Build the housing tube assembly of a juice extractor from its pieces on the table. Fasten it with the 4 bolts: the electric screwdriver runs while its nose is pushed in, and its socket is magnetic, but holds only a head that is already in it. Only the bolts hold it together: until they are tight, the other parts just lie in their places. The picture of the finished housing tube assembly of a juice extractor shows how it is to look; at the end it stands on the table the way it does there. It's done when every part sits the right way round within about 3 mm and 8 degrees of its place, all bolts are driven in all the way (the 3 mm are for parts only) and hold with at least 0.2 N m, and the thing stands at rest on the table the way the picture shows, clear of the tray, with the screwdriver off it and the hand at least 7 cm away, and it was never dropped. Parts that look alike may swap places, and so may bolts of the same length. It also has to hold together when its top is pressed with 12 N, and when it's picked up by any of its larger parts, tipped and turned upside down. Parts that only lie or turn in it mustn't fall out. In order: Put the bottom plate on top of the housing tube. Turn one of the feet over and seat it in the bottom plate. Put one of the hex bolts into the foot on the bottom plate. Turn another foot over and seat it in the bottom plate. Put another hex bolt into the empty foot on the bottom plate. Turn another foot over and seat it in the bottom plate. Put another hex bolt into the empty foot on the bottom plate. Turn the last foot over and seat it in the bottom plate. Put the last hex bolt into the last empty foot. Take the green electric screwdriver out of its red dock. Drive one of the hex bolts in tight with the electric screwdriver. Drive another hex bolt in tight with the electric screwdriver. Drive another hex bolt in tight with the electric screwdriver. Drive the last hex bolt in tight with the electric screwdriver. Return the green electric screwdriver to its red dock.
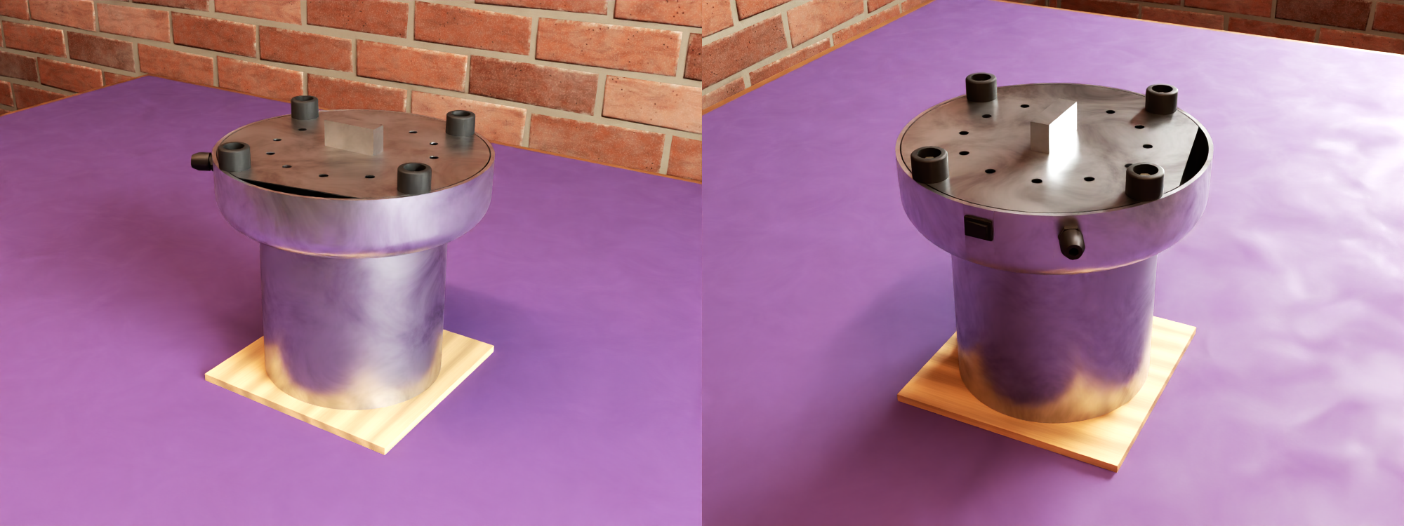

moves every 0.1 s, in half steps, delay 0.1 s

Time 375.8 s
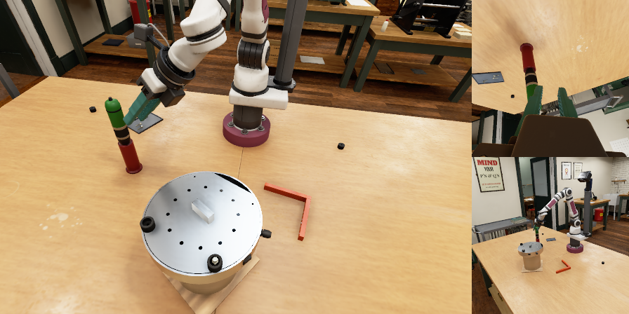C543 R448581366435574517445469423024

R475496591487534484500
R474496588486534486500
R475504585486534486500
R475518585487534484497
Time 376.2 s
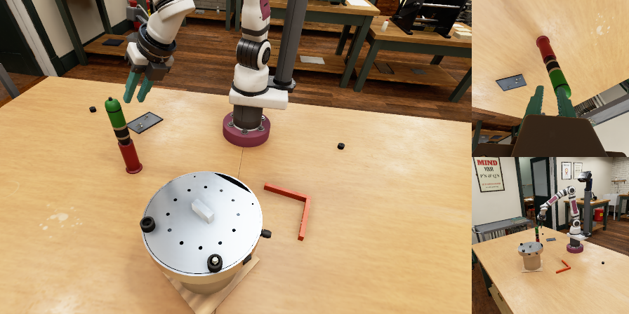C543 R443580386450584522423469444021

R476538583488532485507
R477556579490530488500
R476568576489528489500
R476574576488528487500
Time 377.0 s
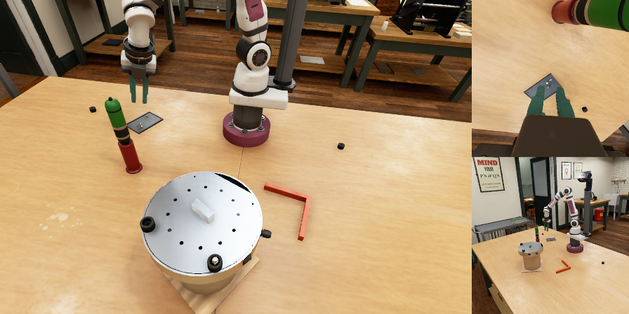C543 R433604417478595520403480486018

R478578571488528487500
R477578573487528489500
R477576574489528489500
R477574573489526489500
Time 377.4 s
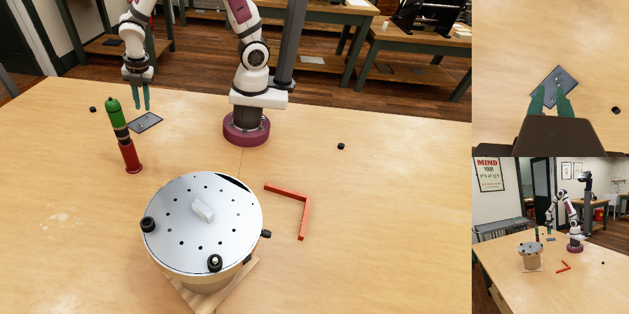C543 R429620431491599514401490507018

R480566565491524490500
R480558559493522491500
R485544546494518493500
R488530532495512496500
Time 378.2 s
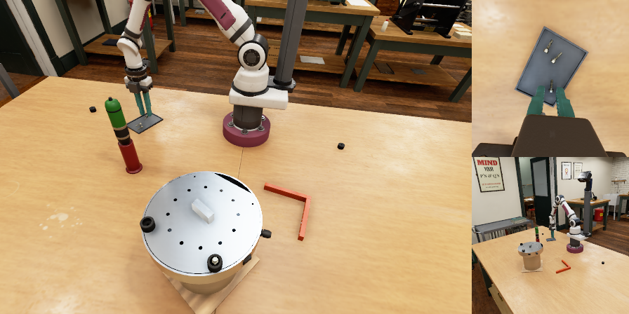C543 R423636446502600505404501528018

hold
hold
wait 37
R500502500500500500503
R500504500500502500500
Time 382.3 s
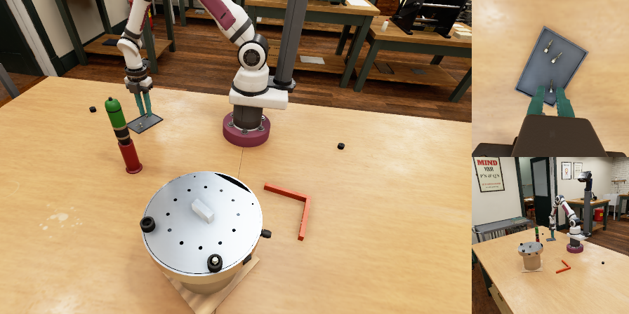C543 R423636446502600506404500528018

R499508502500502500495
R499510502500502500500
R499512502500502500490
R499512502
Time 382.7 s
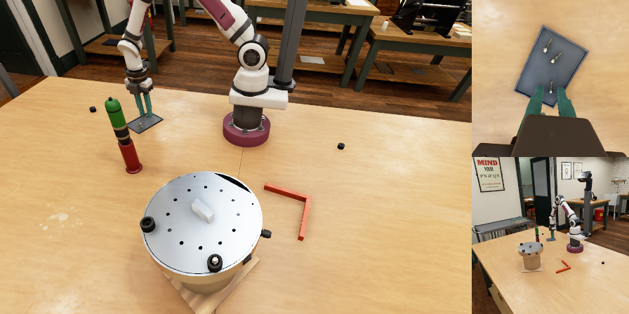C543 R423637446502600506404501529017

R499510502
hold
R502504501
hold
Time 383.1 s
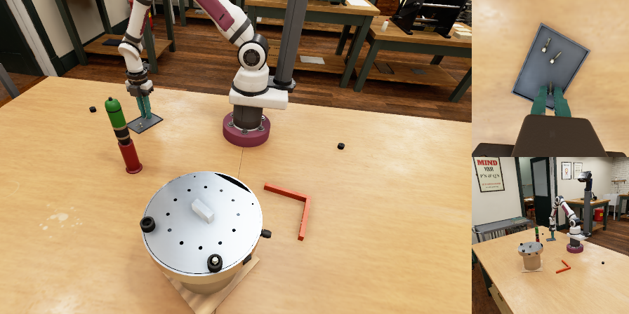C543 R423639447502600506404500529011

hold
hold
hold
R502504501500500500489
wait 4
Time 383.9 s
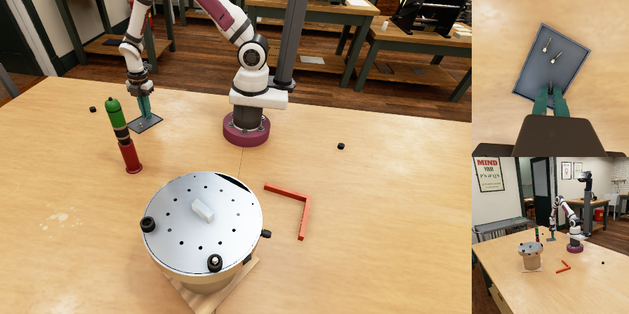C543 R423639447502600506404501530008

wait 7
R500502500
R500500500
R503498499
R505498498
hold
R503500497
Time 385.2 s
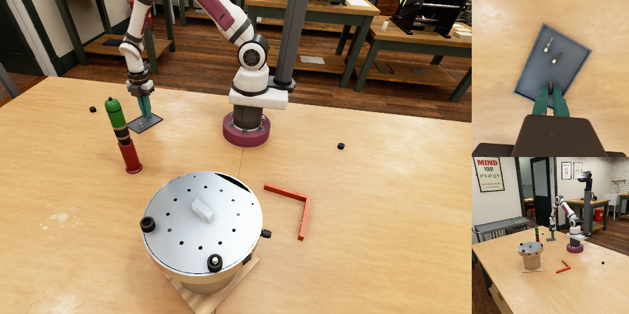C543 R424639446502600506404500529008

hold
R501500498500500500515
R500500500500500500506
hold
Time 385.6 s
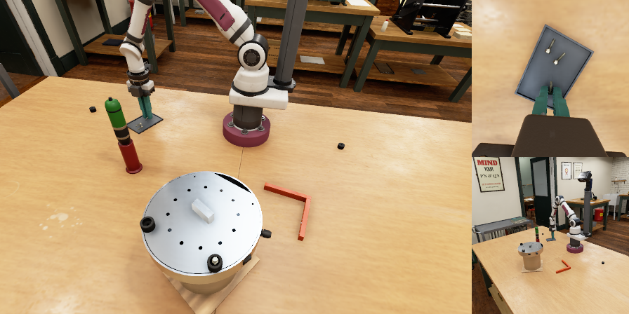C543 R424639446502600506404500529008

hold
hold
R498498499
R498496499
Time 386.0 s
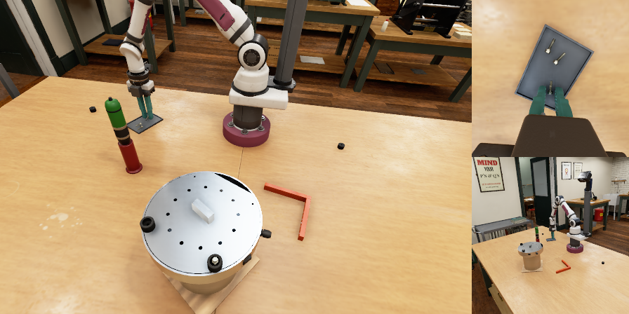C543 R424639446502600506404500529014

R500494500
R500494500
hold
hold
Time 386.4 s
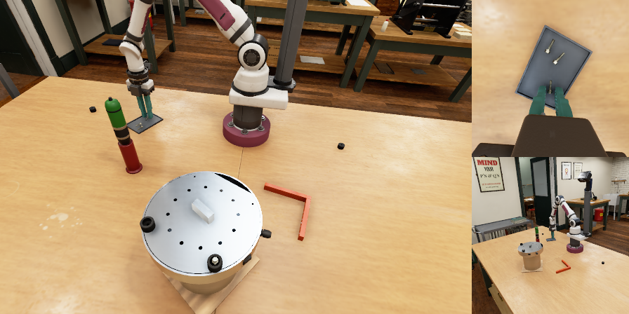C543 R424638446502600506404500529014

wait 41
R499500502500502500503
R501500503
R501502503500502500500
R500504504500504500495
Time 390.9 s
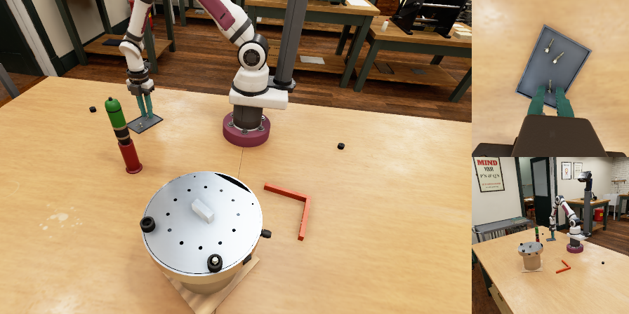C543 R424638446502600506405500530017

R502506505500504500494
R502506505
R501504503500502500500
hold
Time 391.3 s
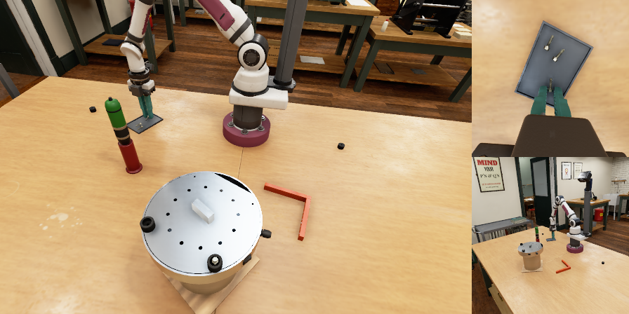C543 R425639447502600506405500532011

R500502500
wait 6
R500502500500500500489
hold
hold
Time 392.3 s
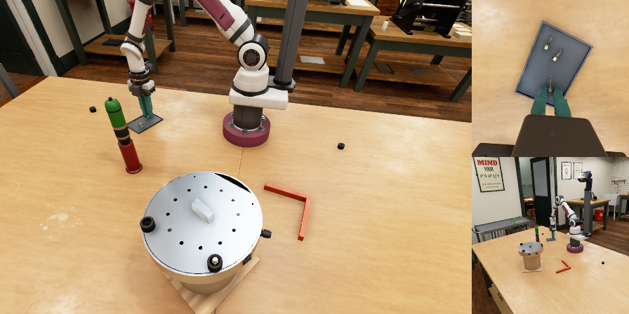C543 R425639447503600506406501533009

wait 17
R500500500
R500498500
R501492498
R502482494501502498500
R506470483503506493500
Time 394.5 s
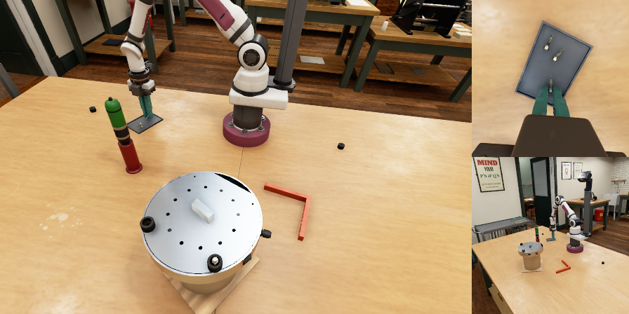C543 R425638447502600506406500533008

R514460469505512487500
R519452454506516483500
R525446439508520479500
R528442429509524476500
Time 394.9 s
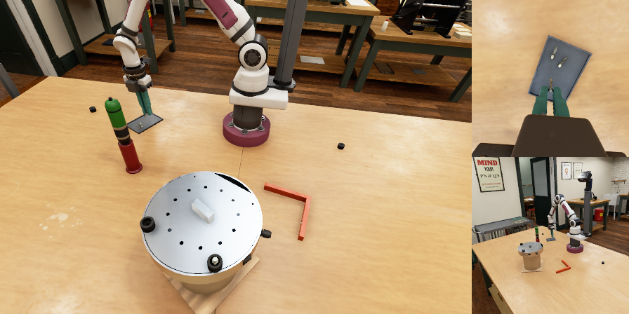C543 R428629439512599509409507542008

R532442426510526472500
R532440425509526471500
R533438423509526471500
R532436420509526471500
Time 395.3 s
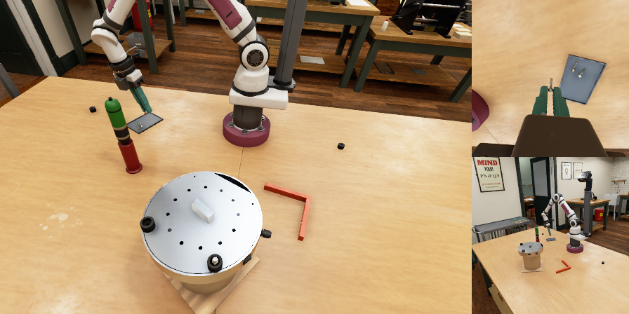C543 R433618426528595513419517556008

R532436420510528472500
R529438421510528472500
R529440421509526471500
R532442420509526471500
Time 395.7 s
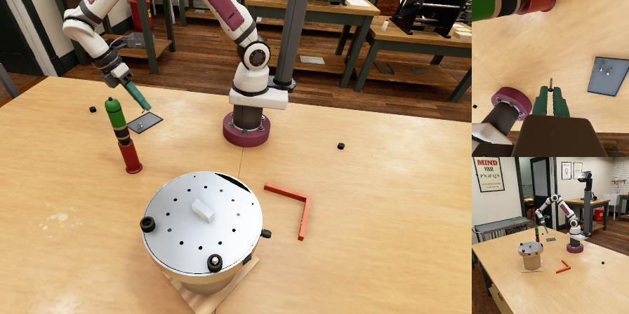C543 R439604410547587513434525571008

R532446420510528472500
R532450420510528472500
R531452422509528471500
R531458422509528471500
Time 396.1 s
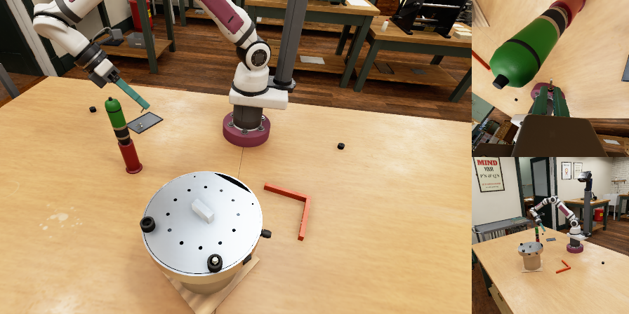C543 R445593393565576510454529584008

R530464419509528471500
R529468421510526474500
R527472422510526474500
R527476421509528471500
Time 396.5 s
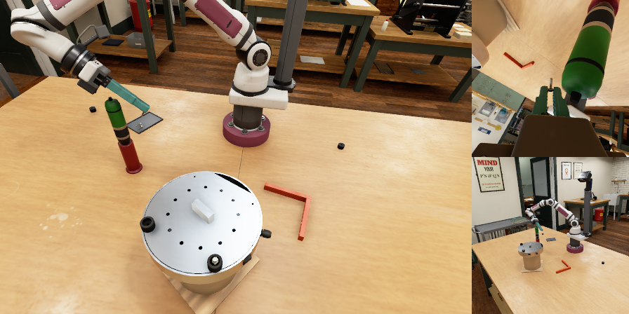C543 R451585377578562502476528593008

R527482421509528471500
R527488421510528474500
R528494419510528474500
R526496418510528474500
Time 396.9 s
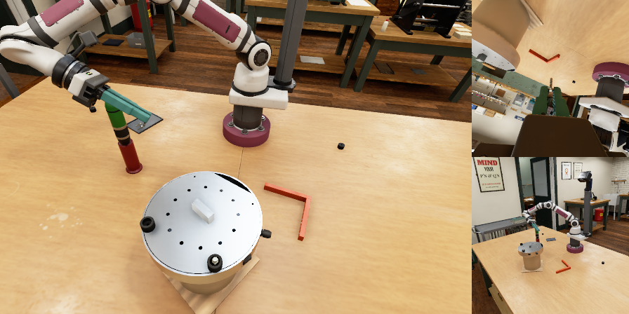C543 R457581361588547491498523597008

R524498417510530474500
R524498417510530474500
R523498417510530474500
R521498416510528474500
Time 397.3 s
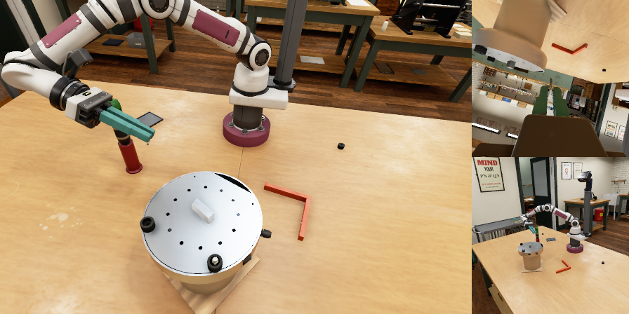C543 R462580345592531477520514597008

R521500416510528474500
R521500420509528476500
R518500430508526478500
R514500445506520483500
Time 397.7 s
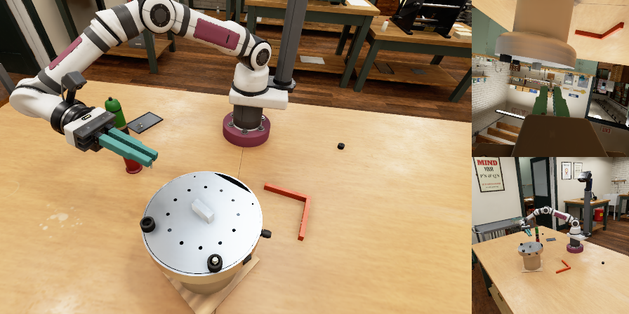C543 R466580328591517462538501593008

R510500461505514487500
R505502476503510493500
hold
hold
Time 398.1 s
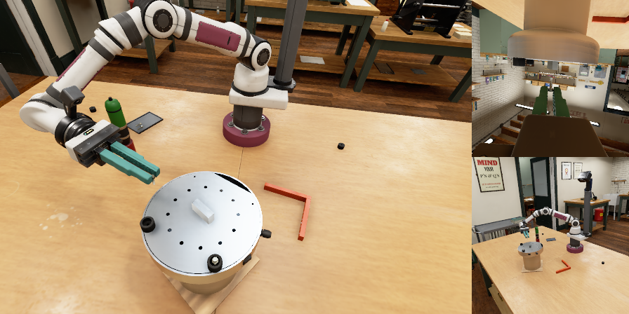C543 R468581319588510454547493588008

R500500500
hold
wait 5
R500500496
R500500489
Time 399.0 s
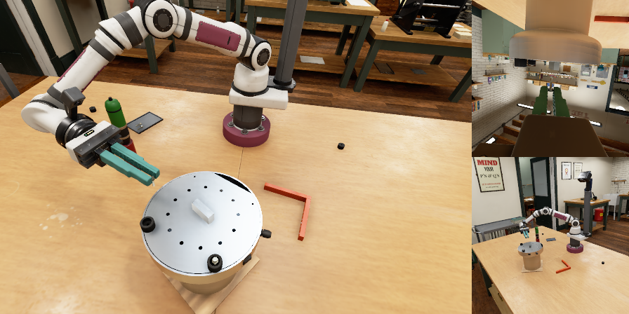C543 R468581319588510453548493588008

R501502479
R503502469
R503502458
R502502449
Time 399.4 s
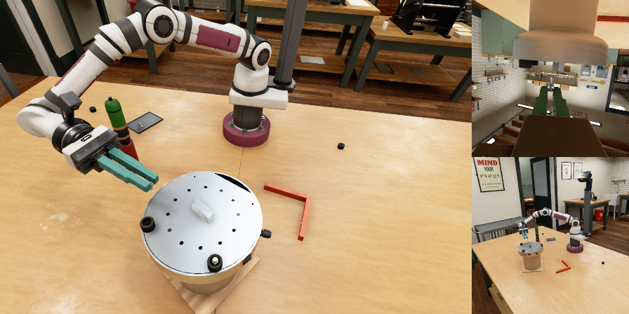C543 R469581315588510454547493588008

R501504451
R501506458
R499510470
R499512478
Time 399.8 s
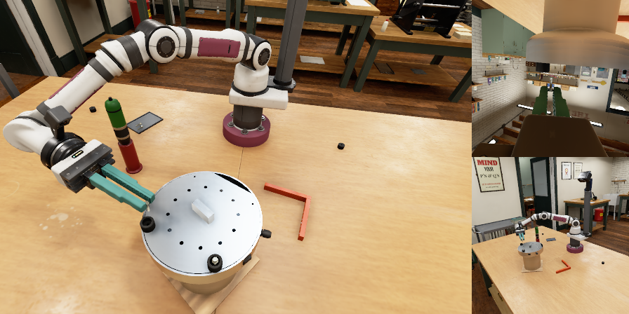C543 R469582306588510454547493588008

R500512489
R500512496
R498508499
R498506499
